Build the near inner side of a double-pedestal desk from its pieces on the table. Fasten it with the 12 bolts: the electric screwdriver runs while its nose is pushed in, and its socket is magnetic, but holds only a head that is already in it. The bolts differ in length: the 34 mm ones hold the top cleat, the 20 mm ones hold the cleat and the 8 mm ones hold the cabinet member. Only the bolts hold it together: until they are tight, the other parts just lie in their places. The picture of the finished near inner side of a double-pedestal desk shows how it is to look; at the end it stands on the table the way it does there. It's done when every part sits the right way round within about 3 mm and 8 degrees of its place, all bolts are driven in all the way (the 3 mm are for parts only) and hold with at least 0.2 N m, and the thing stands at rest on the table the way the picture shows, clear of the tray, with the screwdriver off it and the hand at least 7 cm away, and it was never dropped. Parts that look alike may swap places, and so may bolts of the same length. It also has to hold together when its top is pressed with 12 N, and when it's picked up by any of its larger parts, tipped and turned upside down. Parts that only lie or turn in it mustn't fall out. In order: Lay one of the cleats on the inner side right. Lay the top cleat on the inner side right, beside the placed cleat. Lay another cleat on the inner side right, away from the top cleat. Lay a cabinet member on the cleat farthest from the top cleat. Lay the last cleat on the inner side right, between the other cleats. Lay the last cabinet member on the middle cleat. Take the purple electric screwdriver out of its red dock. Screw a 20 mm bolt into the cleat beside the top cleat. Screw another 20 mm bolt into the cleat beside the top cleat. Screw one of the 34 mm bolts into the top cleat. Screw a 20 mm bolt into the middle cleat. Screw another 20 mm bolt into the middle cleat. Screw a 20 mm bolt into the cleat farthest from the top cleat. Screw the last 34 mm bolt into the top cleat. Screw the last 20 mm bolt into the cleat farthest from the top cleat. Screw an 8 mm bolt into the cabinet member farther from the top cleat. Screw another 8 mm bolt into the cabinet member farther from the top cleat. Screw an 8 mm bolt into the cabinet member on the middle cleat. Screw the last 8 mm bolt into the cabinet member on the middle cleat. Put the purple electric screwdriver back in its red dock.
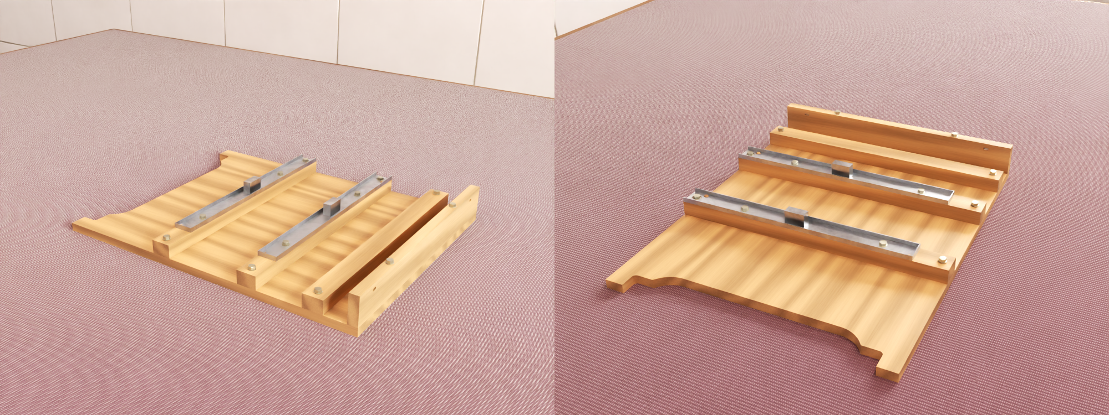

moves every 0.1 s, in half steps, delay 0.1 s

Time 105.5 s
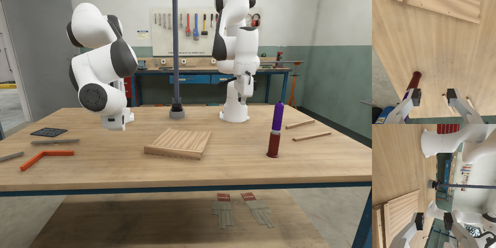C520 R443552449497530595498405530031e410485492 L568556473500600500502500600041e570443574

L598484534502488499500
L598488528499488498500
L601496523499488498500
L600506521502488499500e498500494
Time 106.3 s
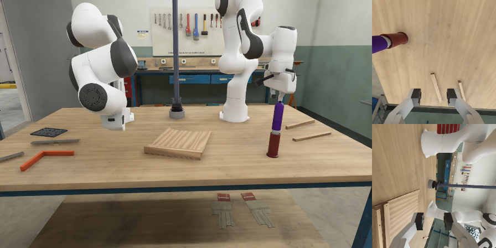C520 R443552449497530595498405530031e410485492 L609557482499600501485499599041e572443575

L598524509499488498500
L596530508499488498500
L592536504501488497500
L591544501500490500500
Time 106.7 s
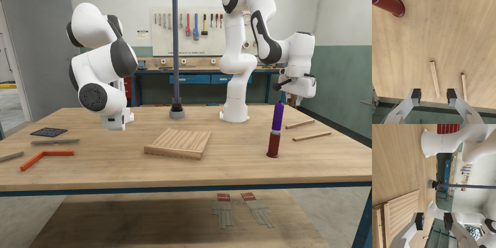C520 R443552449497530595498405530031e410485492 L626562484500600500478500598041e578442568

L589552495500492500500
L588558493499492498500
L584560492499492498500
L582562493499492498500
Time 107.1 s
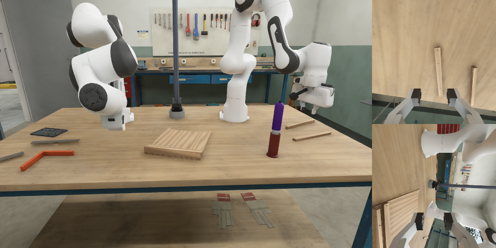C520 R443552449497530595498405530031e410485492 L647574483499600500471499596041e594445551

L584560492499492498500
L584558492499492498500
L582556493499494498500
L574552494499494498500
